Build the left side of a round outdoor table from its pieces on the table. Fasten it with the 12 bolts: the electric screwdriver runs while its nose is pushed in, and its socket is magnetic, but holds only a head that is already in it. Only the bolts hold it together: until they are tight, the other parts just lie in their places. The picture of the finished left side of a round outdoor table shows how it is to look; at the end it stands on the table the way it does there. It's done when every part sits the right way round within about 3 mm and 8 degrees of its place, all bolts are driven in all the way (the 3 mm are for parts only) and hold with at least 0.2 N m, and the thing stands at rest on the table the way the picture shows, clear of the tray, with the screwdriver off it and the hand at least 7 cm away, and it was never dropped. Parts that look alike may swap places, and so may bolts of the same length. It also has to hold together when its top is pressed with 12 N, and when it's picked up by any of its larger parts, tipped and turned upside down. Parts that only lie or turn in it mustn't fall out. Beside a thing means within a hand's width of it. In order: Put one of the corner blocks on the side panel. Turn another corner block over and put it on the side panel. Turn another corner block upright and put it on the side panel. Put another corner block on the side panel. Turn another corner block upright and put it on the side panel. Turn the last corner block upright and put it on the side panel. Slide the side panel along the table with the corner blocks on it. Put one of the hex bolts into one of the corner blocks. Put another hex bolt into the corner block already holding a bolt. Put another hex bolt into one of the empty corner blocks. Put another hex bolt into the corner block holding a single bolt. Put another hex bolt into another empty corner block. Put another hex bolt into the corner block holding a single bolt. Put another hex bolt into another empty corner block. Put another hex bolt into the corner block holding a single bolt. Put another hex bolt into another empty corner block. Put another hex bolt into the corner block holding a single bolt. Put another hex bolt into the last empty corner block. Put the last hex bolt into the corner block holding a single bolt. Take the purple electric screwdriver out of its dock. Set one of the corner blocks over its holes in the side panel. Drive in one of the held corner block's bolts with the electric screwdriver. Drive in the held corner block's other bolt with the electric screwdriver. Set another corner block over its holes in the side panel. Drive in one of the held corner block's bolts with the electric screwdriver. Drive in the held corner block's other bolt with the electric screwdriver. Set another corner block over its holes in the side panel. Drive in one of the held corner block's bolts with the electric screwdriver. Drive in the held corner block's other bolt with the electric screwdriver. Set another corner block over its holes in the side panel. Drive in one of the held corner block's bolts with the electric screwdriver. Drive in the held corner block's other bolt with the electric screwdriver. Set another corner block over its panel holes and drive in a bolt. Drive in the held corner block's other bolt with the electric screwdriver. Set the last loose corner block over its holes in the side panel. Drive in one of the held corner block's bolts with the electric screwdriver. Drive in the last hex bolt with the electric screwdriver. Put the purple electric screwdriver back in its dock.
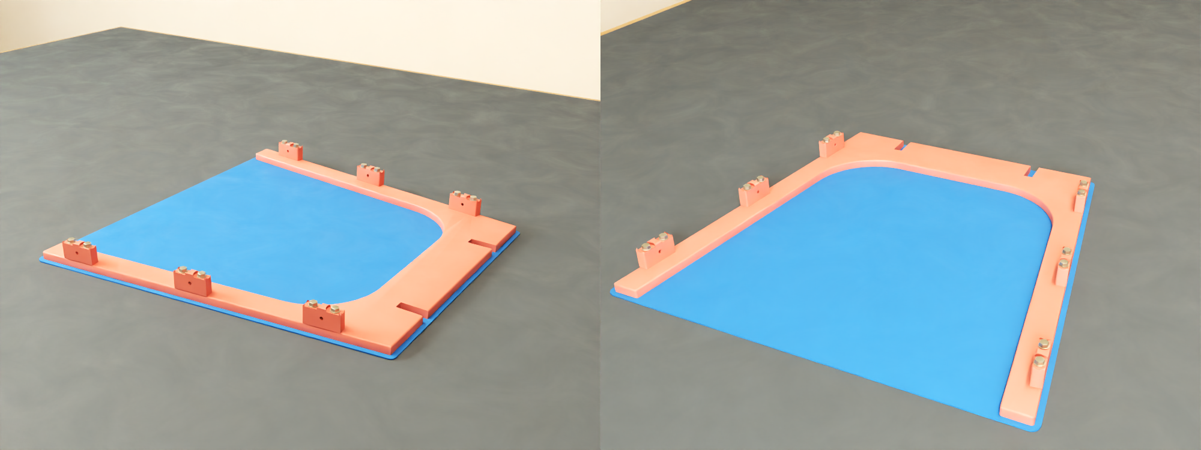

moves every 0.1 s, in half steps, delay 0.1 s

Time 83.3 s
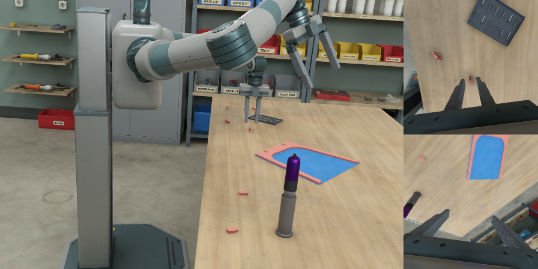C518 R593560580549586492571466562128e516531519 L563645733500600499600500504034e514569802

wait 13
L498500499500500500488
L497504495
L498510493500498500500
L496518491
L496524491500498500500
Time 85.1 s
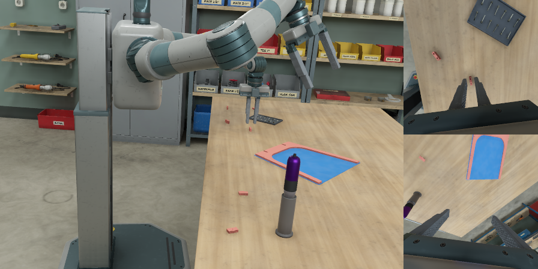C518 R593560580549586492571466562128e516531519 L563646733500600499600500504022e514569802

L496528491500498500500
L498528493
L499522496
L498516499
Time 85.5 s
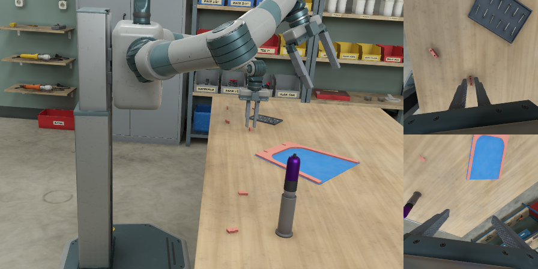C518 R593560580549586492571466562128e516531519 L563651731500600500600500505022e515572801

hold
hold
hold
L498498499500500500478
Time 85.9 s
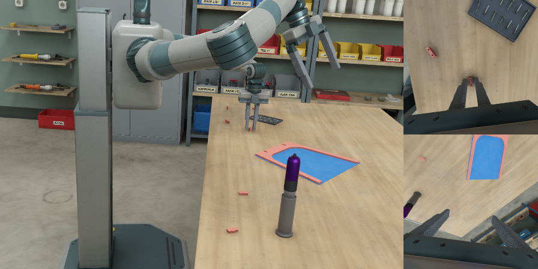C518 R593560580549586492571466562128e516531519 L563653731500600499600500505022e515573801

hold
hold
hold
hold
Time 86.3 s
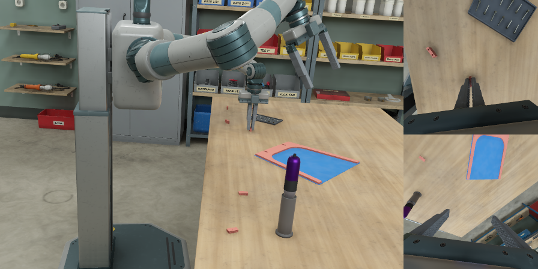C518 R593560580549586492571466562128e516531519 L563653731500600499600500505007e515573801

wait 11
L498494501
L498484501
L498468499e504478499
L502450494500506500500
L507438481500516500500
